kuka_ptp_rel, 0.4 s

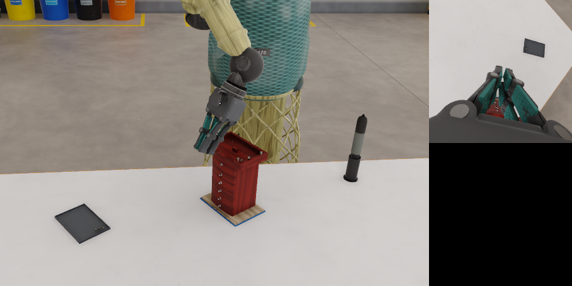R joints 135 12 29 106 -78 -57 119, 779 -157 265, 29 -40 -87, -76 -65 5, 6. Torso joints 664. Base. Camera 1823 -93 854, -87 -4 -49, -6 100 3

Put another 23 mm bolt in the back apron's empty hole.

PTP_REL {A1 2.05, A2 -13.41, A3 -1.70, A4 4.41, A5 -6.32, A6 -5.04, A7 16.49}
GRIP(0.3)
